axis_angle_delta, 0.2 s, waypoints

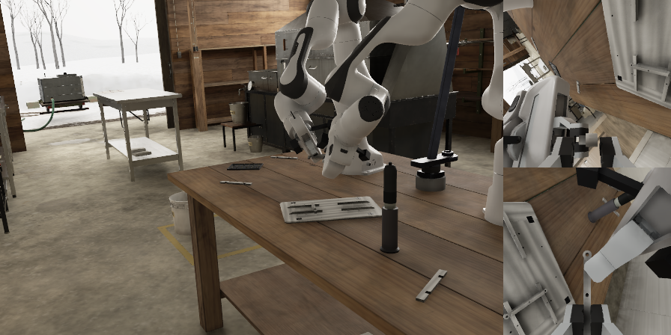R 461 -35 191, 10 82 -56, 60 40 70, 6. L 447 11 193, -7 -81 -58, 54 46 -71, 22. Camera 1281 1202 523, -42 -87 -24, -89 45 -6

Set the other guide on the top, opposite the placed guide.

right position: 0.0 0.0 0.0; rotation: -0.80 0.14 -0.58 0.1; gripper: 0.0
left position: 0.0 0.0 0.0; gripper: 2.8
